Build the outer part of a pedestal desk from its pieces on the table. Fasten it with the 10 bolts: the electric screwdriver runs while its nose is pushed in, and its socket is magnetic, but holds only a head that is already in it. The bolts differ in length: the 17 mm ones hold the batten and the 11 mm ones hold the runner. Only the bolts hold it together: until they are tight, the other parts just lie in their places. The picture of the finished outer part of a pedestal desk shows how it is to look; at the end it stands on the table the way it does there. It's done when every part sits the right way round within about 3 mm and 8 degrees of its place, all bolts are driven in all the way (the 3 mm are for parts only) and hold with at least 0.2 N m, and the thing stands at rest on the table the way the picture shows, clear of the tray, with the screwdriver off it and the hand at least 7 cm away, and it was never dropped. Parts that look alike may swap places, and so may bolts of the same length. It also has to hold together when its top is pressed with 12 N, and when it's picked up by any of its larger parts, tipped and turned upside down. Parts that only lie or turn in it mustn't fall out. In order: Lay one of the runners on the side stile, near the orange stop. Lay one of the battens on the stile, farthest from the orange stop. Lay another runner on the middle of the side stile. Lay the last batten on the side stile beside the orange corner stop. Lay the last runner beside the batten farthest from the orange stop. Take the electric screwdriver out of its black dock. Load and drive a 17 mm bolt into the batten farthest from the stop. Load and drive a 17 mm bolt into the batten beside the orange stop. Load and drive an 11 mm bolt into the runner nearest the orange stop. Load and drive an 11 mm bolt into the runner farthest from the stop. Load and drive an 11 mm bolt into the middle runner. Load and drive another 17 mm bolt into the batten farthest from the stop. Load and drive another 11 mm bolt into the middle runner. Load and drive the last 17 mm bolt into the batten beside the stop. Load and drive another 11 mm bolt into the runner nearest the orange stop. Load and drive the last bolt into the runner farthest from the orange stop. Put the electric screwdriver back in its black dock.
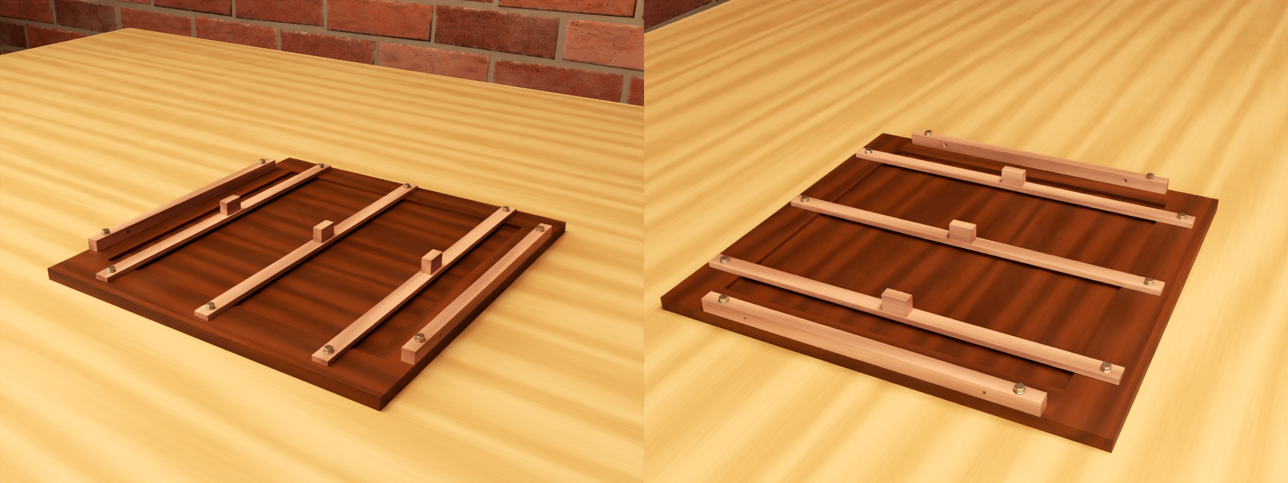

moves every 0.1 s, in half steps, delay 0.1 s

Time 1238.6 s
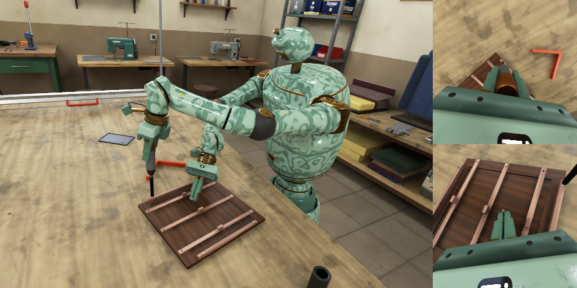C527 R493641423475570434407501536002e511595532 L456601426481598507524498597029e538564418

hold
hold
hold
hold
hold
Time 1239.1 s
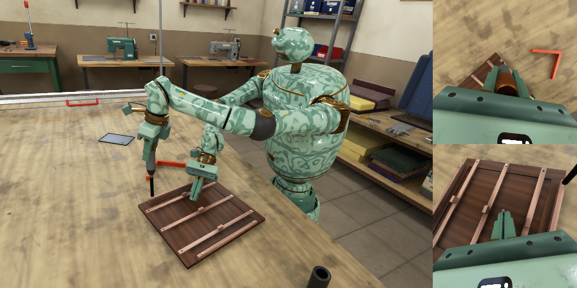C527 R493641423475570434407501536002e511595532 L456601426481598507524498597029e538564418

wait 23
L496498502
L493500505
L499502503
L506502498
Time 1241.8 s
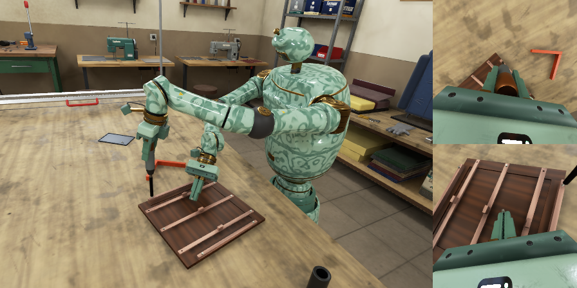C527 R493640423475570434407501536002e511595532 L455601426481598506524498597029e537564419

L507502495
L505502496
L506500498
L507500497
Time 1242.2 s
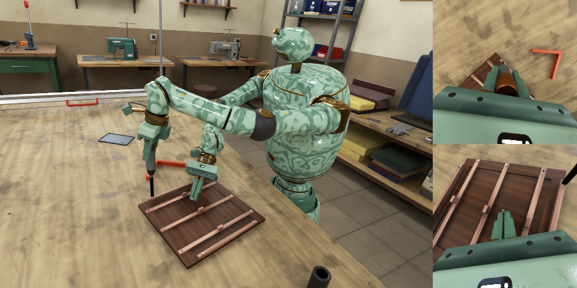C527 R493641423475570433407501536002e511595532 L456601426480598507524498597029e538565417

L505502502
L502502506
L500500504
L496500500
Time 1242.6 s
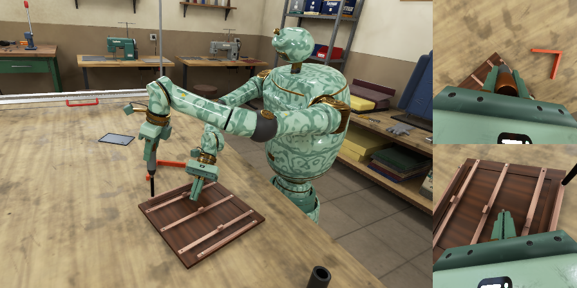C527 R493641423475570434407501536002e511595532 L457601426480598506524499597029e539565416

L495500498
L495500498
L495500498
L497500497
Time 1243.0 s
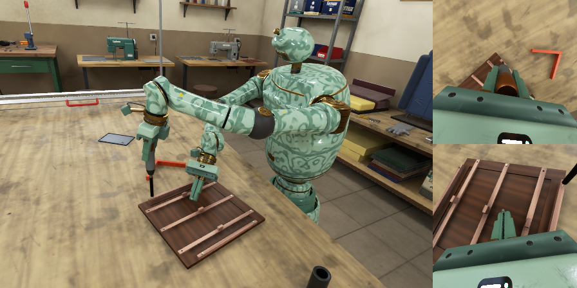C527 R493640423475570434407501536002e511595532 L456601426482598507524497597029e537564419

L500500496
L504500494
L504500498
L502500506
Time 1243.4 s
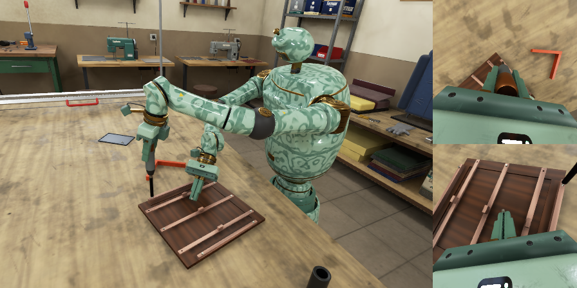C527 R493641423475570433407501536002e511595532 L456601425481598508524497597029e538564419

L501500508
L501500506
L501500506
hold
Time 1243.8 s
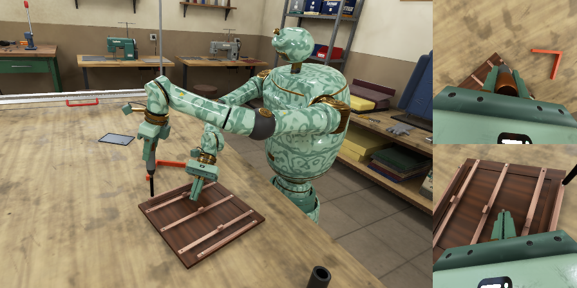C527 R493641423475570434407501536002e511595532 L456601426481598506524499597029e538564418

L501500502
L500500496
hold
hold
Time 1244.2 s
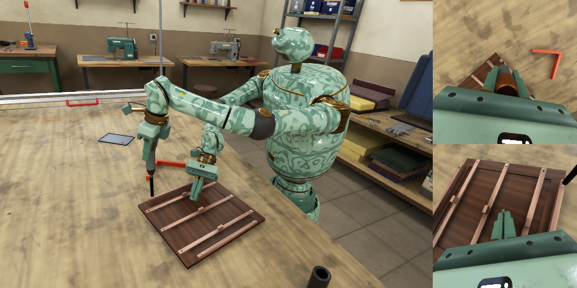C527 R493641423475570433407501536002e511595532 L456601426481598507524498597029e538564418

hold
hold
Le494538511
hold
hold
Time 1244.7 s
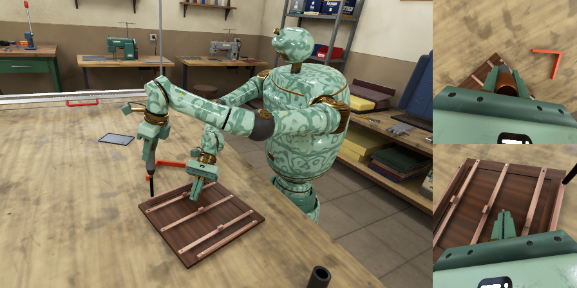C527 R493641423475570433407501536002e511595532 L456601426481598507524498597029e537568419

L502498499
L502498499
hold
L500500500
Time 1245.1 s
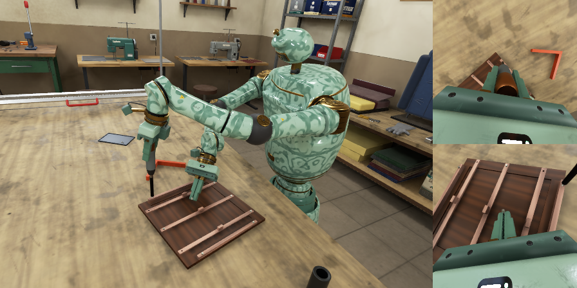C527 R493640423475570434407501536002e511595532 L456601426481598507524498597029e537569420

hold
hold
hold
hold
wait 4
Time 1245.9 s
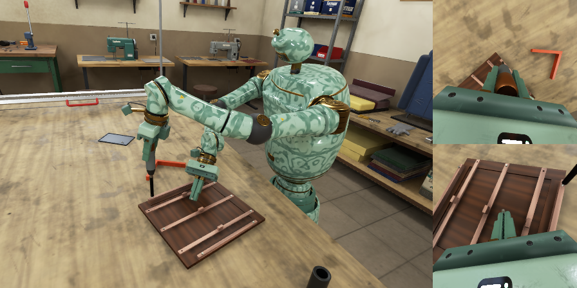C527 R493641423475570434407501536002e511595532 L456601426481598507524498597029e537569420

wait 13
L500504500
hold
L500504500
L500504500
hold
hold
hold
hold
L500504500
R500498500 L500506500
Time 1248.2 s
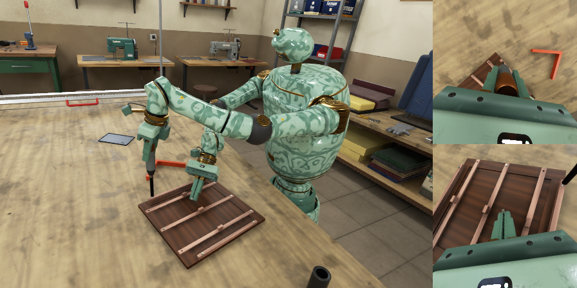C527 R493640423475570433407501536002e511595532 L456602426481598507524498597029e537569420

R499494498
hold
R499510498
R500522500 L500506500
